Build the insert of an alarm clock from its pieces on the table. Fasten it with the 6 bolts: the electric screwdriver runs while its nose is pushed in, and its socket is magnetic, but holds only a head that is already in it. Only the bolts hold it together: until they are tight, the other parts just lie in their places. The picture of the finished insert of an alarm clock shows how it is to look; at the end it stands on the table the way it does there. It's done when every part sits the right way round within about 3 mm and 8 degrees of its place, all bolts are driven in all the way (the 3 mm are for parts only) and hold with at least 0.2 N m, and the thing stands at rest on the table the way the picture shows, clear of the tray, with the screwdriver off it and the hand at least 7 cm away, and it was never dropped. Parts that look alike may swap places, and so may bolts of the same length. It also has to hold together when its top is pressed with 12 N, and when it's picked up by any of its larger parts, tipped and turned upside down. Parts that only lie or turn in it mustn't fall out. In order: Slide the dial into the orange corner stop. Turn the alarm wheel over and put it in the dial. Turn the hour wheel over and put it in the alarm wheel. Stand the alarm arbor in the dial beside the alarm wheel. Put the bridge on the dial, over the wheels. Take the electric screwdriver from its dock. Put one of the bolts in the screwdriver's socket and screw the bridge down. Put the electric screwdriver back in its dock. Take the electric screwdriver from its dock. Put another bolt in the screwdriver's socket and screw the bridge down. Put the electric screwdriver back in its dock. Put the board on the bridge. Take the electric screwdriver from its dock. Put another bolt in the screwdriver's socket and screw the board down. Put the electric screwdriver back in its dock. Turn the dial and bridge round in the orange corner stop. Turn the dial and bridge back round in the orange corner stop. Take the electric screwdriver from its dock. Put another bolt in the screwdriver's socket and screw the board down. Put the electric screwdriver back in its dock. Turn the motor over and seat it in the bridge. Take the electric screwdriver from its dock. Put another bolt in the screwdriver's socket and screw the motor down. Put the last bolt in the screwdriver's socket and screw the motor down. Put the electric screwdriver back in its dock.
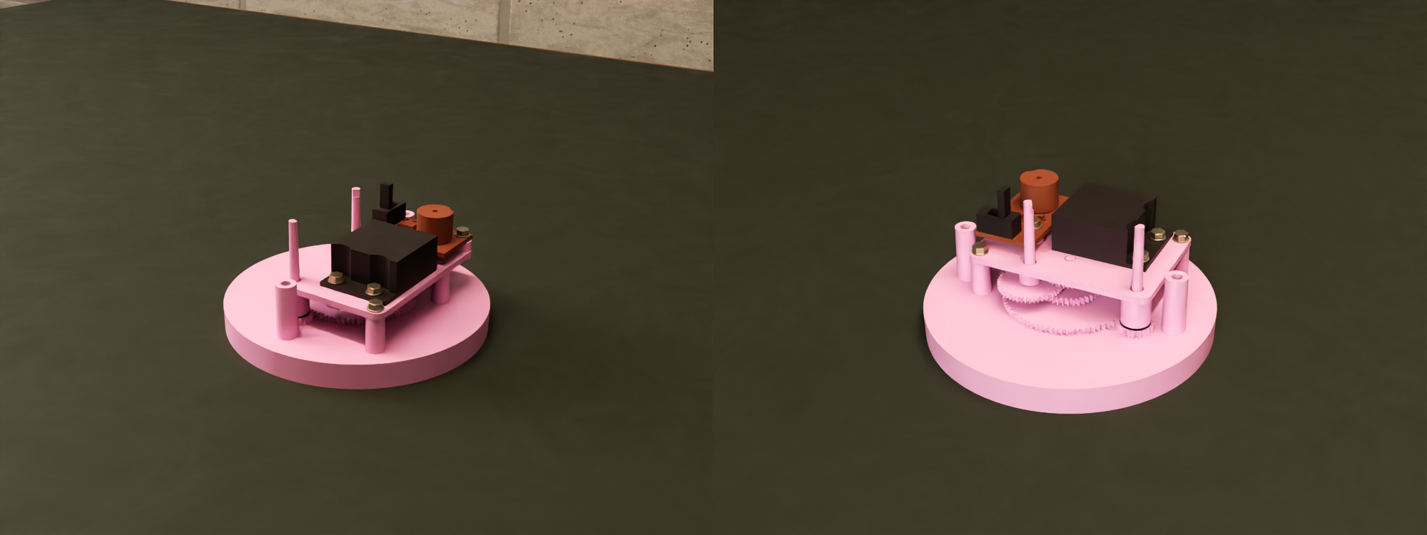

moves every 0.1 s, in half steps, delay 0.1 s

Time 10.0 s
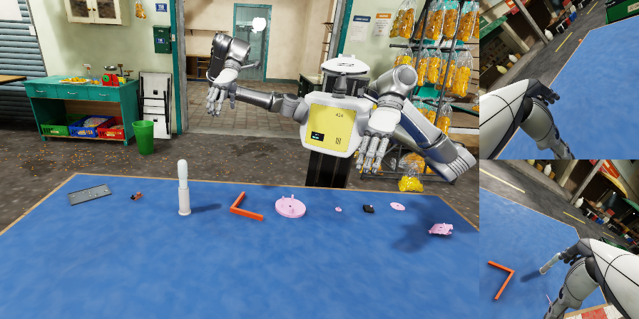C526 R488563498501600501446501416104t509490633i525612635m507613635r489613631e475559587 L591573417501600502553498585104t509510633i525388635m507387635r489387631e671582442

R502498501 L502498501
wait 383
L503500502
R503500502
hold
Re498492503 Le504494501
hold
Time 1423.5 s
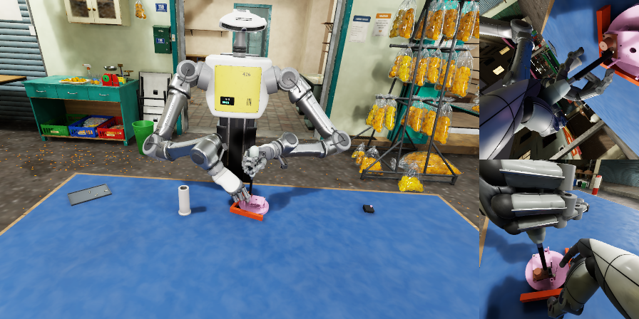C526 R505641470528585544567516428043t512510631i516591632m507547580r489544571e411618525 L513608459479511403597489477000t518453633i518440634m507458581r490461576e620611548

Lt500497499m500499494
Lt500497499
Lt500497499r499497492
Lt500497499
Lt500497499
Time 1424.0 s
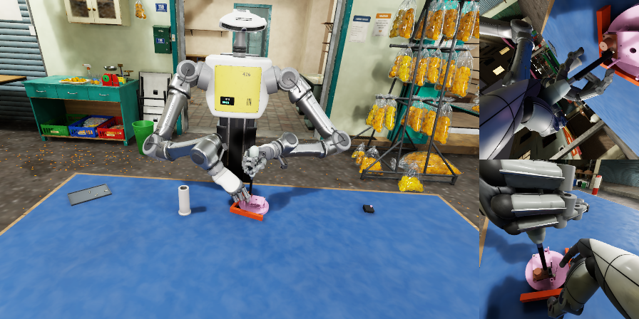C526 R505641470528585544567516428043t512510631i516591632m507547580r489544571e411618525 L513608459478511403597489477000t518453633i518440634m507458580r490462576e620611548

Lt500497499
Lt500497499m500499494
Lt500497499
Lt500497499
Lt500497499
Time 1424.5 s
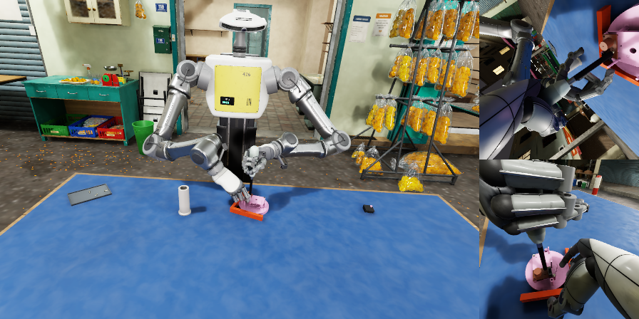C526 R505641470528585544567516428043t512510631i516591632m507547580r489544571e411618525 L513608459479511403597489477000t518453633i518440634m507459580r489462575e620611548

Lt500497499
Lt500497499
Lt500497499
Lt500497499
Lt500497499
Lt500497499
Lt500497499
Lt500497499
Lt500497499
Lt500497499
Lt500497499
Lt500497499
Lt500497499
Lt500497499
Lt500497499
Lt500497499
Lt500497499
Lt500497499
Lt500497499
Lt500497499
Lt500497499
Lt500497499
Lt500497499
Lt500497499
Lt500497499
Lt500497499
Lt500497499
Lt500497499
Lt500497499
Lt500497499
Lt500497499
Lt500497499
Lt500497499
Lt500497499
Lt500497499
Lt500497499
Lt500497499
Lt500497499
Lt500497499
Lt500497499
Lt500497499
Lt500497499
Lt500497499
Lt500497499
Lt500497499
Lt500497499
Lt500497499
Lt500497499
Lt500497499
Lt500497499
Lt500497499
Lt500497499
Lt500497499
Lt500497499
Lt500497499
Lt500497499
Lt500497499
Lt500497499
Lt500497499
Lt500497499
Lt500497499
Lt500497499
Lt500497499
Lt500497499
Lt500497499
Lt500497499
Lt500497499
Lt500497499
Lt500497499
Lt500497499
Lt500497499
Lt500497499
Lt500497499
Lt500497499
Lt500497499
Lt500497499
Lt500497499
Lt500497499
Lt500497499
Lt500497499
Lt500497499
Lt500497499
Lt500497499
Lt500497499
Lt500497499
Lt500497499
Lt500497499
Lt500497499
Lt500497499
L499500502t500497499
L499502502t500497499
L500504503t500497499
L500506503t500497499
L500506503t500497499
L500508503t500497499r500497493
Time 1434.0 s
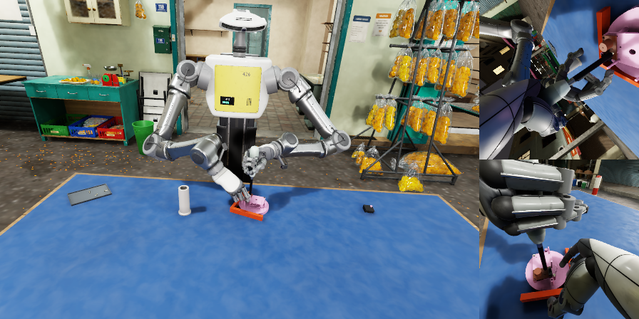C526 R505641470528585544567515428043t512510631i516591632m507547580r489544571e411618525 L513609460478511403597489477000t518453633i518440634m507459580r489462575e620611548

L499508502t500497499
L499506502498500499500t500497499
L500506500t500497499r500497493
Lt500497499
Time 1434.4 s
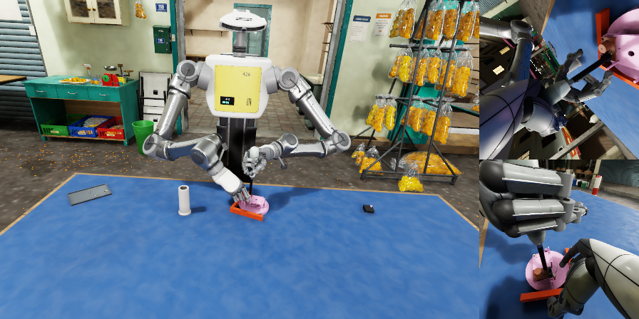C526 R505641470528585544567515428043t512510631i516591632m507547580r489544571e411618525 L513609460478512403597489477000t518453633i518440634m507459580r489462575e620611548

L500506500t500497499
Lt500497499r500497492
Lt500497499
L499506502t500497499
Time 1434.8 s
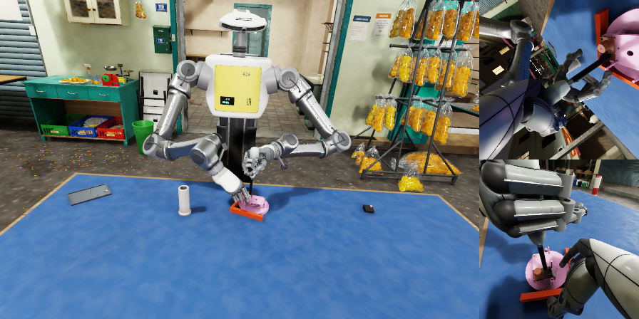C526 R505641470528585544567515428043t512510631i516591632m507547580r489544571e411618524 L513609459478512403597489477000t518453633i518440634m507459580r489463575e620611548

Lt500497499
Lt500497499
Lt500497499
L500506500t500497499
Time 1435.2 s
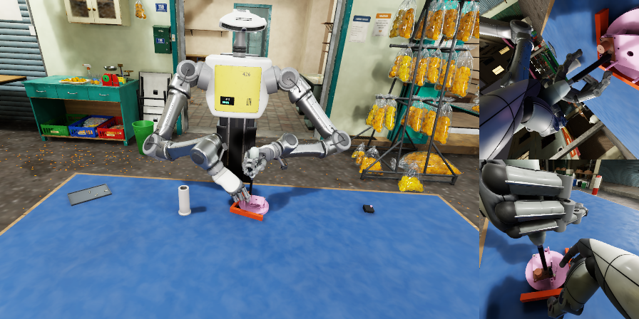C526 R505641470528585544567515428043t512510631i516591632m507547580r489544571e411618524 L513610459478512403597489477000t518453633i518440634m507459579r490463574e620611548

Lt500497499
Lt500497499
L499506502t500497499
Lt500497499
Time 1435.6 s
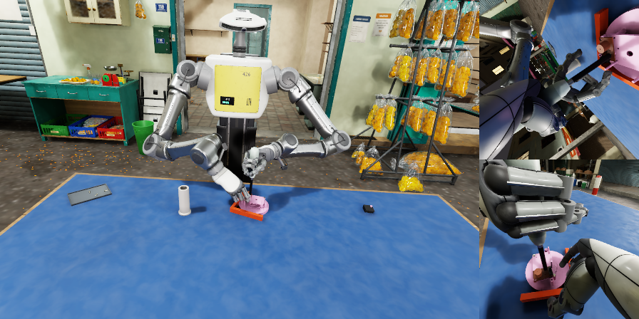C526 R505641470528585544567515428043t512510631i516591632m507547580r489544571e411618524 L513610459478512403597489477000t518453633i518440634m507459579r490463574e620611548

Lt500497499
Lt500497499
L499506502t500497499
Lt500497499
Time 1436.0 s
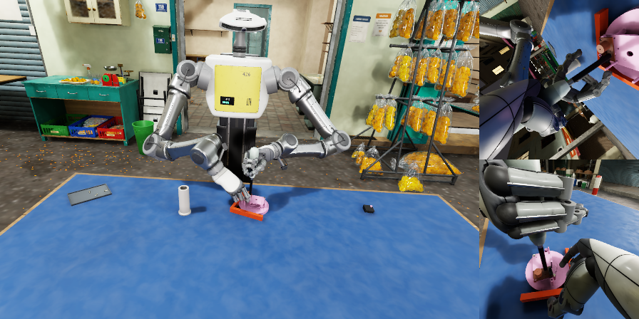C526 R505641470528585544567515428043t512510631i516591632m507547580r489544571e411618524 L512610459478512403597489477000t518453633i518440634m507459579r490463574e620611548

L499508502t500497499
L500508503t500497499
L500508503t500497499
Lt500497499
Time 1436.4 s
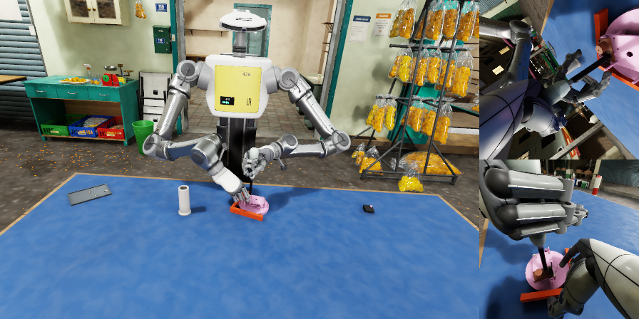C526 R505641470528585544567515428043t512510631i516591632m507547580r489544571e411618524 L512610459478512403597489477000t518453633i518440634m507459579r490463574e620611548

L499510502t500497499
Lt500497499
L499512502t500497499
L502512501t500497499
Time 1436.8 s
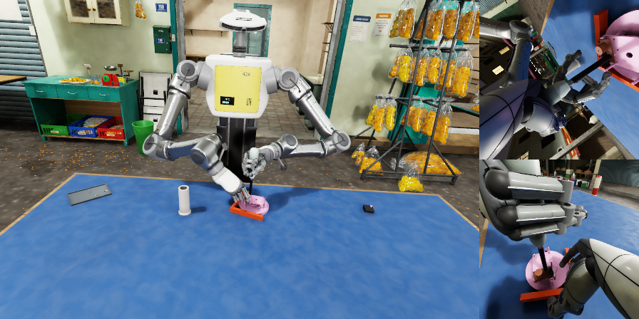C526 R505641470528585544567515428043t512510631i516591632m507547580r489544571e411618524 L512610459478512403597489477000t518453633i518440634m507460579r489463574e620611548

L502512501t500497499
L499512502t500497499
L499512502t500497499
Lt500497499
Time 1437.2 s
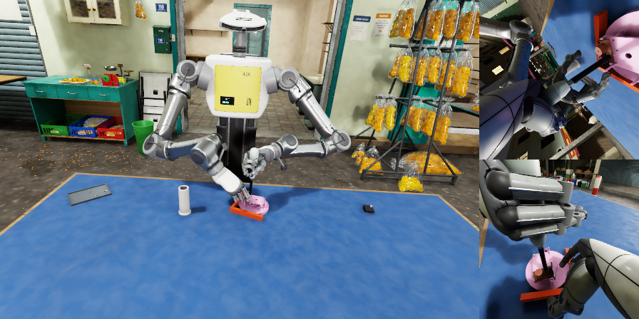C526 R505641470528585544567515428043t512510631i516591632m507547580r489544571e411618524 L512611459478513403597489477000t518453633i518440634m507460579r489463574e620611547

L500512503t500497499
Lt500497499
Lt500497499
Lt500497499
